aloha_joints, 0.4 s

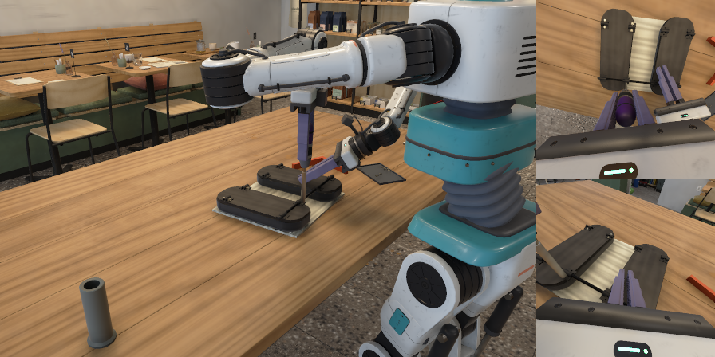R joints 79 1 -127 103 1 -54 -73, 424 155 60, 57 57 -59, 71 -70 0, 7. L joints 73 64 -73 135 85 -96 -71, 321 238 187, 1 0 -100, 62 -78 1, 32. Torso joints 387. Base. Camera -483 880 565, 76 -51 -40, -55 -83 0
[1.279, 1.116, -1.274, 2.364, 1.492, -1.682, -1.245, 0.25, 1.377, 0.020, -2.217, 1.792, 0.022, -0.944, -1.274, 0.06, 0.387, 0.000, 0.000, 0.000]

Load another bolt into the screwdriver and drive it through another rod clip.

[1.282, 1.102, -1.273, 2.339, 1.501, -1.693, -1.257, 0.00, 1.375, 0.016, -2.220, 1.784, 0.038, -0.939, -1.277, 0.07, 0.386, 0.000, 0.000, 0.000]
